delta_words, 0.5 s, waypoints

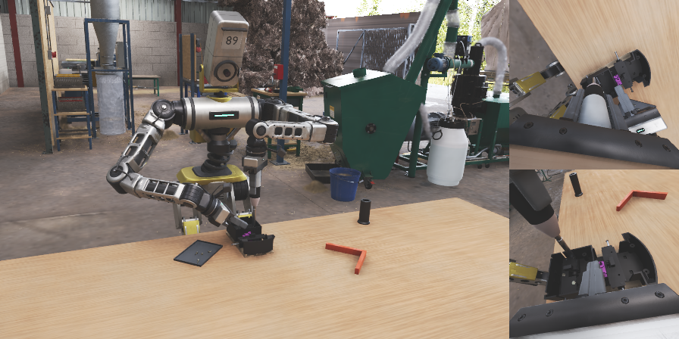R -21 573 1308, 77 57 29, 35 0 -94, 0. L 16 469 1376, 0 100 0, -34 1 -94, 36. Base. Camera 643, 1 28 96, 100 -3 0

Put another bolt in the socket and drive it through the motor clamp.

R down 8 tipaway 0 open 1 L down 8 close 10 B500500500
